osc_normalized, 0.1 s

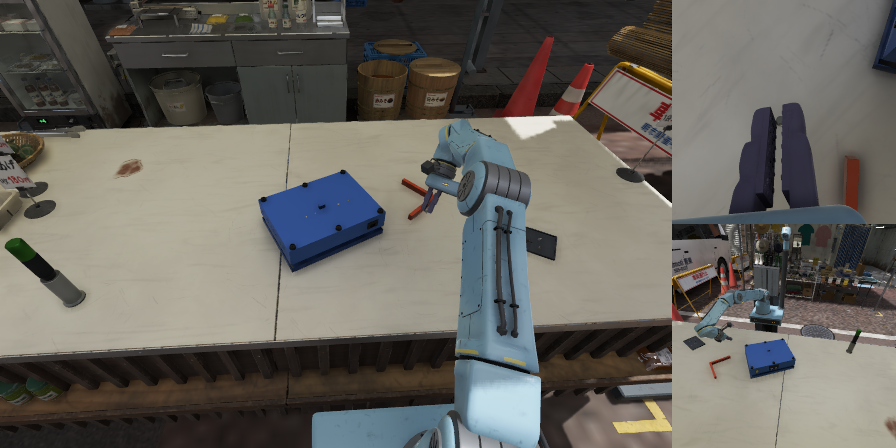R 637 -97 116, -56 42 -71, 61 79 -1, 6. Base. Camera 21 180 703, 69 -4 -72, -6 -100 0

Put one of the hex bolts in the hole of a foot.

[-0.001, 0.114, 0.020, 0.081, 0.069, -0.173, 1.00, 0.000, 0.000, 0.000]
